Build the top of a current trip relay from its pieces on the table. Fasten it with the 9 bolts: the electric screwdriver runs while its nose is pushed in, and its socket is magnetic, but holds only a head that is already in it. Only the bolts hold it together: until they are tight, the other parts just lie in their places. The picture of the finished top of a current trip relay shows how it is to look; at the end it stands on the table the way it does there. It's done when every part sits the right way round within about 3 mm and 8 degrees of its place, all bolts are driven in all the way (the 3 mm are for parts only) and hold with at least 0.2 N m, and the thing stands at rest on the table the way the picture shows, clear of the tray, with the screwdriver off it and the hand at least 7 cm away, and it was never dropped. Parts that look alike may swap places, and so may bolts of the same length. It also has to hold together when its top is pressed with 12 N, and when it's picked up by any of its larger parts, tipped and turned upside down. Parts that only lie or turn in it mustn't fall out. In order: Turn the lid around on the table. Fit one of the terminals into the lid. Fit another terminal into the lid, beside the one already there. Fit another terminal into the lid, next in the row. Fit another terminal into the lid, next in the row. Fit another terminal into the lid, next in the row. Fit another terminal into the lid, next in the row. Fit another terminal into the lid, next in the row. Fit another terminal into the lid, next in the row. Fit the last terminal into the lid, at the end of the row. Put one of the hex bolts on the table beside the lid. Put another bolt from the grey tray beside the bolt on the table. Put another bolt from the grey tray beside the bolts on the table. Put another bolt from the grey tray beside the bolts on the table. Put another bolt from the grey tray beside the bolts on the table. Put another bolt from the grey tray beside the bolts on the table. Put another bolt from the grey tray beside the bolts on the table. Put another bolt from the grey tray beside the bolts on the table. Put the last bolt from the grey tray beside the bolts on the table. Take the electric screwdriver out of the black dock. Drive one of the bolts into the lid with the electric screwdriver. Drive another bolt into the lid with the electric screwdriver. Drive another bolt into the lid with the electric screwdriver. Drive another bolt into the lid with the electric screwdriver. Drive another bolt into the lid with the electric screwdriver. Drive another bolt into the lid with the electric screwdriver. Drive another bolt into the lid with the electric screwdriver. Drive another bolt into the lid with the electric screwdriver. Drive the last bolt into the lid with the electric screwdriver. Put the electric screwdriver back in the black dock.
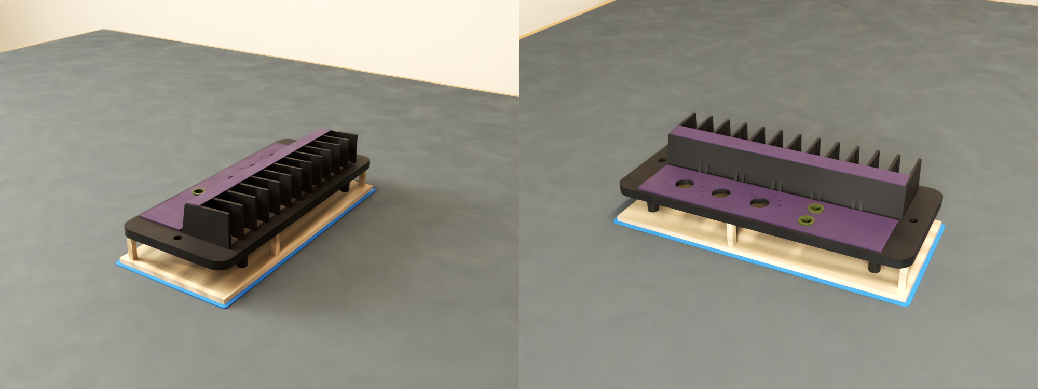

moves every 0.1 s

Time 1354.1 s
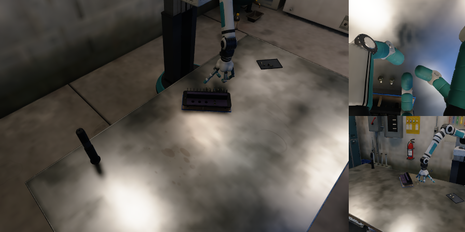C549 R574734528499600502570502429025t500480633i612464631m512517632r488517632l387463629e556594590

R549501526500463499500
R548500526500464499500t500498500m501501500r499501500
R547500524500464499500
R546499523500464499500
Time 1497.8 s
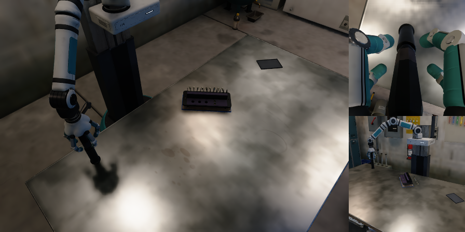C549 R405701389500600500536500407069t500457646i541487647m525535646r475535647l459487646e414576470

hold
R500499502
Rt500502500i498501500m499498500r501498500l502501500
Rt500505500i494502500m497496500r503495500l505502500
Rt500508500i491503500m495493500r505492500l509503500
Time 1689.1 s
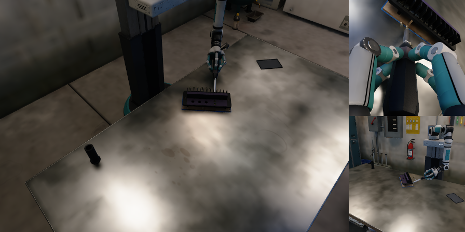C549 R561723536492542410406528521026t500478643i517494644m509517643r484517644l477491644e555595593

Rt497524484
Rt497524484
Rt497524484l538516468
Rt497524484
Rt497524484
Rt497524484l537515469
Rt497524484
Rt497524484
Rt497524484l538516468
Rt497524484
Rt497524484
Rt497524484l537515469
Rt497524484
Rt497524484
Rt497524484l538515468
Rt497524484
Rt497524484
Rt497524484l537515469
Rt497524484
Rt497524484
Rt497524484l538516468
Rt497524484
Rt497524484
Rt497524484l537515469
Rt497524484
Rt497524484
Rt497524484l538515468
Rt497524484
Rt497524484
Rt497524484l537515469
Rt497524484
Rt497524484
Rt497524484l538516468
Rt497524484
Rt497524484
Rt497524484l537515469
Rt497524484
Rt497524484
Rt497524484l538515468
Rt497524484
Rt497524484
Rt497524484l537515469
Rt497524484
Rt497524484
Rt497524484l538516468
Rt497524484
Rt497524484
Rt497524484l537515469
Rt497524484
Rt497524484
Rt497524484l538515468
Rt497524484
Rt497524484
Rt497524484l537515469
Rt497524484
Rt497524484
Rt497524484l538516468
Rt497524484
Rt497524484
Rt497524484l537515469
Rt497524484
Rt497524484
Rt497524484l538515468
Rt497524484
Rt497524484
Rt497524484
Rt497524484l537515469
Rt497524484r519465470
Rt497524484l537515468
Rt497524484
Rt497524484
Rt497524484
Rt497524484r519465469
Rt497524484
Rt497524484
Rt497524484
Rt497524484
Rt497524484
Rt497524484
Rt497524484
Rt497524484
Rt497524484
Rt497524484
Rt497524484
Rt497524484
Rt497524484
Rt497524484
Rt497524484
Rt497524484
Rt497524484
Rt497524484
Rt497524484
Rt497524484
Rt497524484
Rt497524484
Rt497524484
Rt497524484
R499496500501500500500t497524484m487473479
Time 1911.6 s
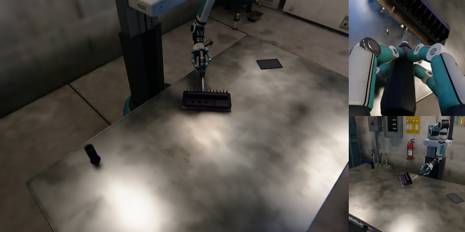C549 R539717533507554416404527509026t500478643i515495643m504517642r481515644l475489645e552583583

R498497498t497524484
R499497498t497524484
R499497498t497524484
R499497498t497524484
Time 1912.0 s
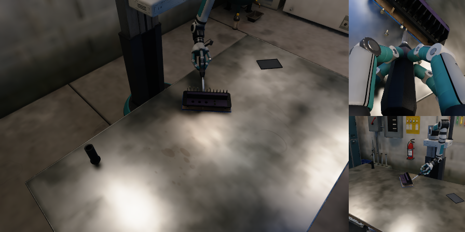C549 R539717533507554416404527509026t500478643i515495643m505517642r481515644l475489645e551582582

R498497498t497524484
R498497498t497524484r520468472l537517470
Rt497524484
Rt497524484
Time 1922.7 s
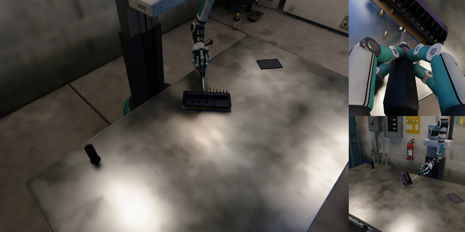C549 R539716532508555417404527509026t500478643i515495643m505517642r481515644l475489645e551581581

R498499500t497524484
R499499500t497524484m489473478
R499499500t497524484r521468473
Rt497524484
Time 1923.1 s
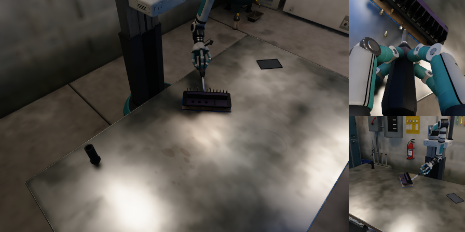C549 R539716532507555417404527509026t500478643i514495643m504517642r481515645l475489645e551581581

Rt497524483r521467471
Rt497524484i471509476m490474479r522467470l539518468
Rt497524484
Rt497524484m490473479l539518469
Rt497524484l538518470
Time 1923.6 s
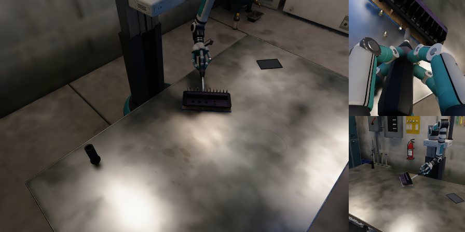C549 R539716532507554416404527509026t500479643i514495643m504517642r481515645l475489645e551582582

Rt497524484
Rt497524484l538518469
Rt497524484r523467470
Rt497524484
Rt497524484
Rt497524484i472508476
Rt497524484
Rt497524484
Rt497524484
Rt497524484r523467469
Rt497524484
Rt497524484
Rt497524485i472508477l538519469
Rt497524484
Rt497524484
Rt497524484
Rt497524484
Rt497524484
Rt497523484
Rt497523484
Rt497523485m491473480
Rt497523485
Rt497523485
Rt497523485l538519468
Rt497523485i472508478
Rt497523485
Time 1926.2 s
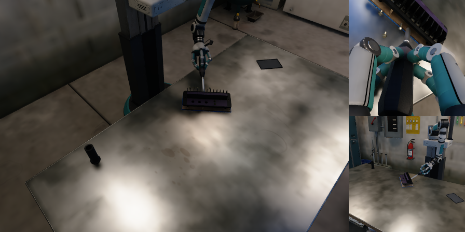C549 R539716532507554416404527509026t500478643i514495643m504517642r481515645l475489645e551582582

Rt497523485
Rt497523485
Rt497523485
Rt497523485
Rt497523485
Rt497523485
Rt497523485
Rt497523485
Rt497523485
Rt497523485r523467468
Rt497523485
Rt497523485
Rt497523485l539519467
Rt497523485
Rt497523485i473508478
Rt497523485l538519468
Rt497523485
Rt497523485l539519467
Rt497523485
Rt497523485
Rt497523485
Rt497523485
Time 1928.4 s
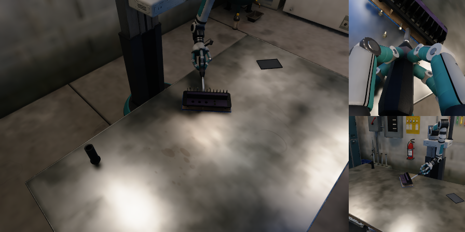C549 R539716532507554416404527509026t500478643i514495643m504517642r481515645l475489645e551582582

Rt497523485i473508479
Rt497523485
Rt497523485r523466468
Rt497523485
Rt497523485l539518467
Rt497523485
Rt497523485
Rt497523485
Rt497523485
Rt497523485
Rt497523485
Rt497523485r523466467
Rt497523485
Rt497523485
Rt497523485
Rt497523485
Rt497523485
Rt497523485
Rt497523485
Rt497523485
Rt497523485
Rt497523485i474508480m491473481l539518466
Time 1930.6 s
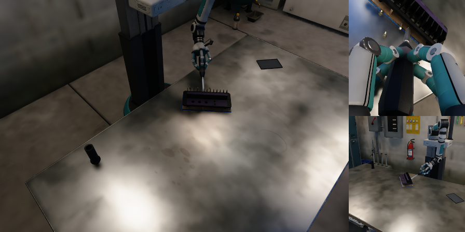C549 R539716532507554416404527509026t500478643i514495643m504517642r481515645l475489645e551582582

Rt497523485
Rt497523485
Rt497523485m491473480l538518468
Rt497523485
Rt497523485l538518467
Rt497523485l539518467
Rt497523485
Rt497523485
Rt497523485
Rt497523485
Rt497523485
Rt497523485i474509480
Rt497523485
Rt497523485
Rt497523485
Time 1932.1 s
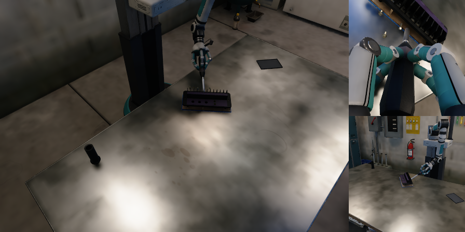C549 R539716532507554416404527509026t500478643i514495643m505517642r481515645l475489645e551582582

Rt497523485r523466466
Rt497523485
Rt497523485
Rt497523485r522466467
Rt497523485
Rt497523485m490474480
Rt497523485
Rt497523485
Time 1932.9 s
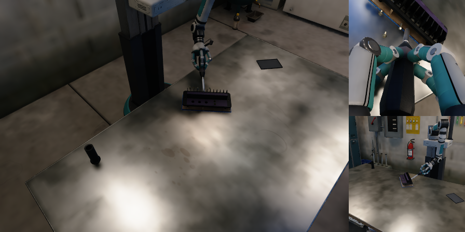C549 R539716532507554416404527509026t500478643i514495643m505517642r481515645l475489645e551582582

Rt497523485
Rt497523485
Rt497523485
Rt497523485
Rt497523485
Rt497523485
Rt497523485
Rt497523485l539517467
Rt497523485
Rt497523485
Rt497523486
Rt497523486
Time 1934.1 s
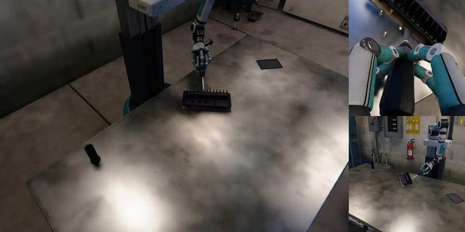C549 R539716532507554416404527509026t500478643i515495643m505517642r481515645l475489645e551582582

Rt497523486
Rt497523485r522466466
Rt497523485l539518467
Rt497523485r522466467
Rt497523484r522467468
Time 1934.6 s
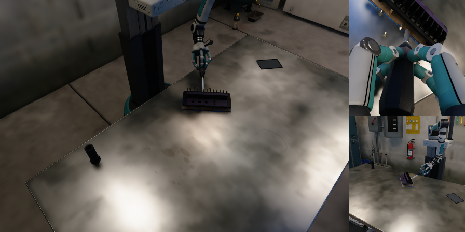C549 R539716532507554416404527509026t500478643i515495643m504517642r481515644l475489645e551582582

Rt497523484
Rt497523485
Rt497523485
Rt497523485
Rt497523485
Rt497523485
Rt497523485
Rt497523485
Rt497523485
Rt497523485
Rt497523485
Rt497523485
Rt497523485
Rt497523485
Rt497523485
Rt497523485
Rt497523485i474509481
Rt497523485
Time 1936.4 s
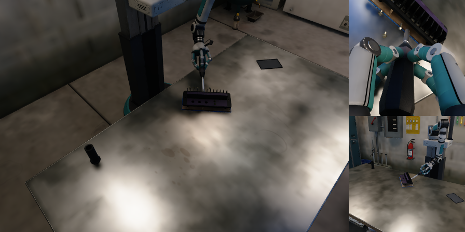C549 R539716532507554416404527509026t500478643i515495643m504517642r481515644l475489645e551582582

Rt497523485
Rt497523485i474509480r522466468
Rt497523485
Rt497523485
Rt497523485
R499497502t497523485
R499497503t497523485
R498496507t497523484r521466468
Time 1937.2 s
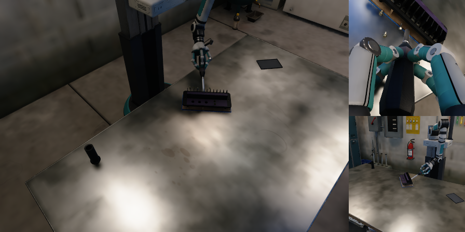C549 R539715533507554416404527509026t500478643i515495643m505517642r481515644l475489645e551581583

R497495512t497523485m490474481
R498493515t497523485
R499490515500501499500t497523485l539517467
R504482508505509493500t497523485
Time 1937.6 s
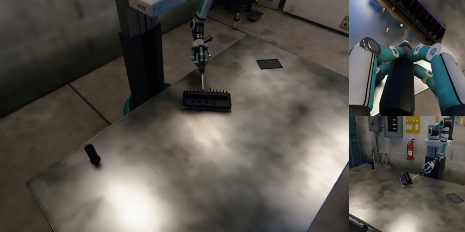C549 R538713538507554416404528510026t500478643i515495643m504517642r481515644l475489645e551579589

R509472499512519485500t497523485
R513468490516524481500t497523485
R514470484515523481500t497523485
R517472478514522482500t497523484l539518466
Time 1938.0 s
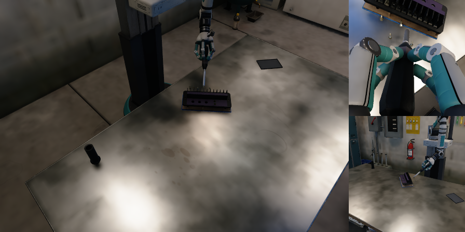C549 R543702536498569428421543543026t500478643i515495643m504517642r481515644l475489645e540557582

R520472474514522482500t497523485
R520472471514522482500t497523485
R518474470514521483500t497523485
R515478470513520484500t497523485r521467469
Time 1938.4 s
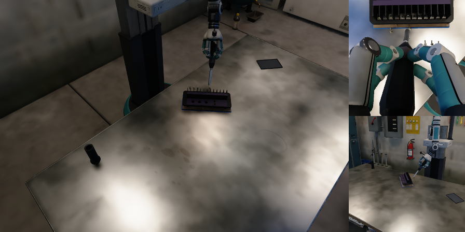C549 R552692525497584445452546574026t500478643i515495643m505517642r481515644l475489645e524543572

R512481471512518485500t497523485
R507486475509514488500t497523485r522466468
R503490480506510491500t497523485
R500496487503506495500t497523485
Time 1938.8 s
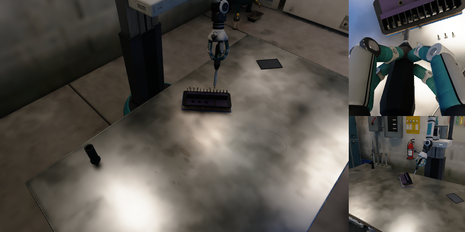C549 R556687514501591459477541589026t500478643i515495643m505517642r481515644l475489645e516539566

R499499493t497523485
R499500497t497523485
Rt497523485
Rt497523485
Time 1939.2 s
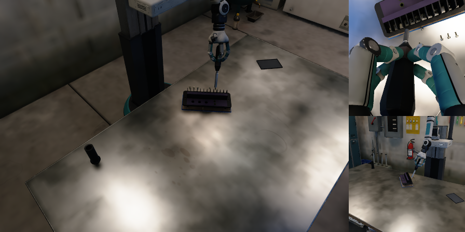C549 R557687512502591459480540589026t500478643i515495643m505517642r481515644l475489645e516540564

Rt497523485
Rt497523485
Rt497523485
Rt497523485
Rt497523485
Rt497523485
Rt497523485
Rt497523485
Rt497523485
Rt497523485
Rt497523485
Rt497523485
Rt497523485
Rt497523485
Rt497523485
Rt497523485
Rt497523485
Rt497523485
Rt497523485
Rt497523485
Rt497523485
Rt497523485
Rt497523485
Rt497523485
Rt497523485
Rt497523485
Rt497523485
Rt497523485
Rt497523485
Rt497523485
Rt497523485
Rt497523485
Rt497523485
Rt497523485
Rt497523485
Rt497523485
Rt497523485
Rt497523485
Rt497523485
Rt497523485
Rt497523485
Rt497523485
Rt497523485
Rt497523485
Rt497523485
Rt497523485
Rt497523485
Rt497523485
Rt497523485
Rt497523485
Rt497523485
Rt497523485
Rt497523485
Rt497524485
Rt497524485
Rt497524485
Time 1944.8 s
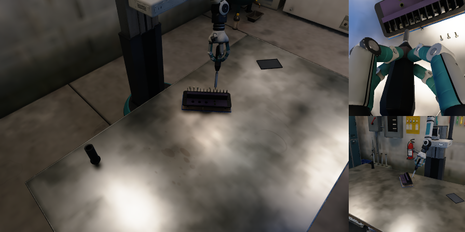C549 R557687512502591459480540589026t500478643i515495643m505517642r481515644l475489645e516540564

Rt497524484l539517466
Rt497524484
Rt497524484
Rt497524484
Rt497524484
Rt497524484
Rt497524484
Rt497524484
Rt497524484
Rt497524484
Rt497524484
Rt497524484
Rt497524484
Rt497524484
Rt497524484
Rt497524484
Rt497524484
Rt497524484
Rt497524484
Rt497524484
Rt497524484
Rt497524484
Rt497524484i473509479
Rt497524484
Rt497524484
Rt497524484
Rt497524484
Rt497524484
Rt497524484
Rt497524484
Rt497524484
Rt497524484
Rt497524484
Rt497524484
Rt497524484
Rt497524484
Rt497524484
Rt497524484
Rt497524484
Rt497524484r522467469
Rt497524484
R498501497t497524484
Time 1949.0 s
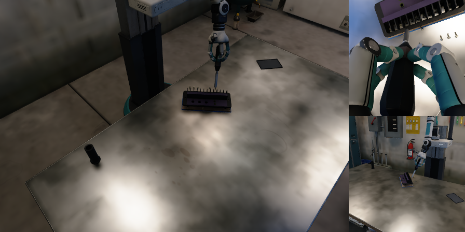C549 R557687512502591459480540589026t500478643i515495643m505517642r481515644l475489645e516540564

R497504493t497524484r522466468
R497505491t497524484
R497505490t497524484
R497504490500500500500t497524484
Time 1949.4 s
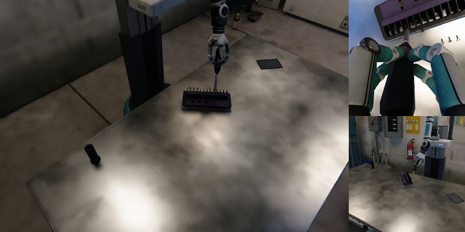C549 R556690509502591459480540589026t500478643i515495643m505517642r481515644l475489645e517542562

R497503491t497524484
R498503495t497524484
R499502498t497524484
R499501500t497524484
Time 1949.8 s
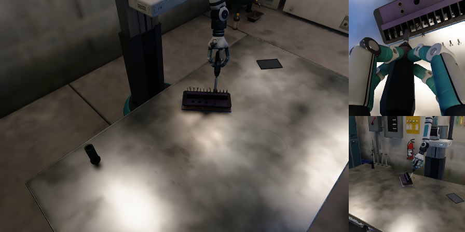C549 R556692506502591460480540589026t500478643i515495643m505517642r481515644l475489645e517544559

R499501501t497524484r521467469l539517467
R499501502t497524484
R498501502t497524484
R498501502t497524484r522466468
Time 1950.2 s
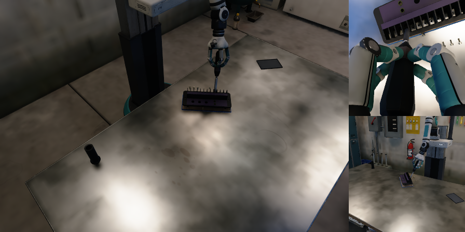C549 R556692507502591459480540589026t500478643i515495643m505517642r481515644l475489645e518544560

R498500502501500500500t497524484
R498498497505500500500t497524484
R497496490508500499500t497524484
R497495485509500499500t497523484
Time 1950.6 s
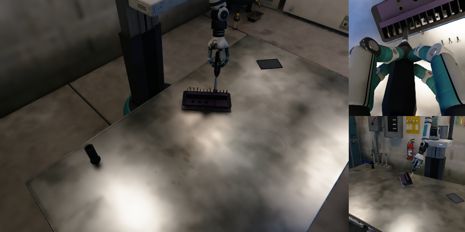C549 R556692506502594465480535591026t500478643i515495643m505517642r481515645l476489645e516543558

R496495484510500499500t497523485
R497495483511500499500t497523485m490474480r521466469
R497495483511500498500t497523485
R497496483511500498500t497523484
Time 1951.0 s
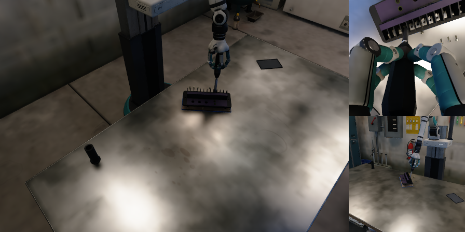C549 R555690500503597477480523595026t500478643i515495643m505517642r481515645l476489645e512544553

R497497482510500499500t497524484r522466467
R497497481510500499500t497524484
R497497481510500499500t497524484r522466468
R498497484509500498500t497523484l539517466
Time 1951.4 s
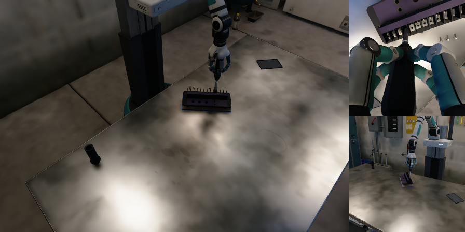C549 R555690493504600492480508598026t500478643i515495643m505517642r481515645l476489645e510548545

R498498488506500499500t497523484
R499498494503500499500t497524484
Rt497524484l539517467
R499498502t497524484
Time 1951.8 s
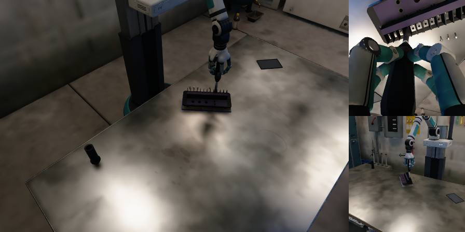C549 R555690489505600501480500598026t500478643i515495643m505517642r481515645l476489645e509551542

R499498503t497524485
Rt497524484
Rt497524484
Rt497524484
Rt497524484
Rt497524484
Rt497524484
Rt497524484
Rt497524484
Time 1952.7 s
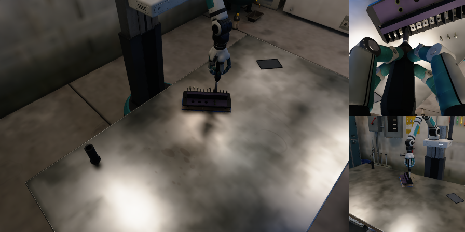C549 R555690490505600500480501598026t500478643i515495643m505517642r481515645l476489645e510550543

R499500500t497524484
R498503500t497524484
R498505501t497524484
R498506501t497524484
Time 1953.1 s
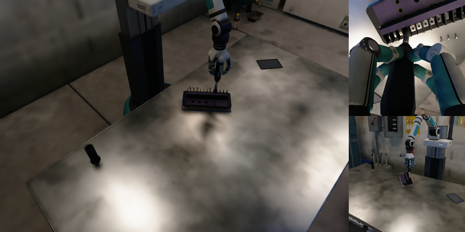C549 R554691489505600500480501598026t500478643i515495643m505517642r481515644l476489645e510551542

R499505501t497524485
R498505502t497524484
Rt497524484l538517468
R498505502t497523485r521466469
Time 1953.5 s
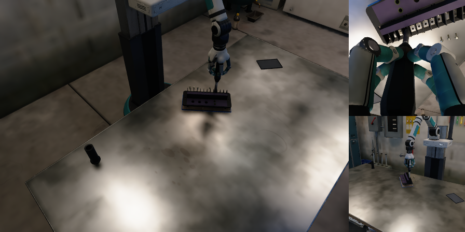C549 R554691490506600500480501598026t500478643i515495643m505517642r481515644l476489645e510551542

R498506502t497523485
R498506502t497524485
Rt497524485l538516469
R498506502t497523485
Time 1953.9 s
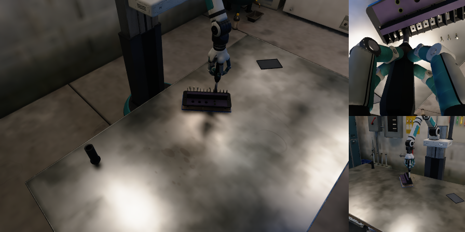C549 R554691490506600500480501598026t500478643i514495643m504517642r481515644l476489645e510551542

R498506502501500501500t497523485
Rt497523485r522466468l538517468
R498506502t497523485
Rt497523485
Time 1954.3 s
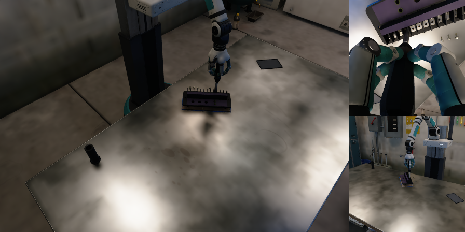C549 R555692489505600500480501598026t500478643i515495643m504517642r481515644l476489645e510552542

R497506502t497523485r522467469l538517469
R497507502t497523485
Rt497523485
Rt497523485
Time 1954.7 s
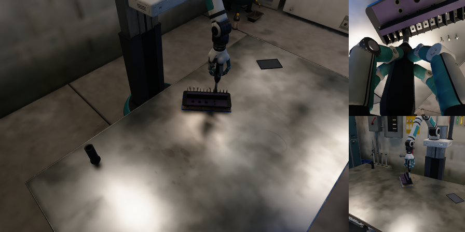C549 R554692489505600500480501598026t500478643i515495643m504517642r481515644l476489645e510552542

Rt497523485
Rt497523485
Rt497523485
Rt497523485
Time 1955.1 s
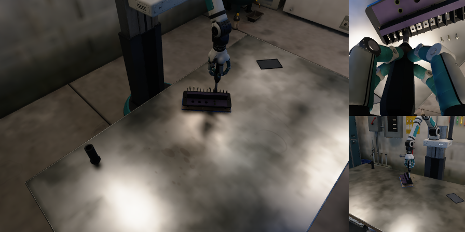C549 R554692489505600500480501598026t500478643i515495643m504517642r481515644l476489645e510552542

R498507502t497523485
Rt497524485
Rt497523485
Rt497523485
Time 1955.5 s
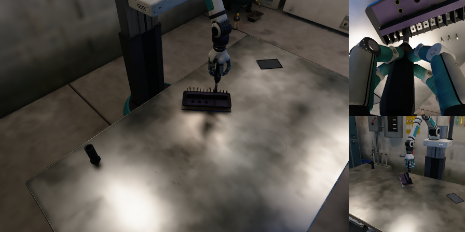C549 R555692489505600500480501598026t500478643i514495643m504517642r481515644l476489645e510552541

Rt497523485
Rt497524485
Rt497524485
R497506503t497523485
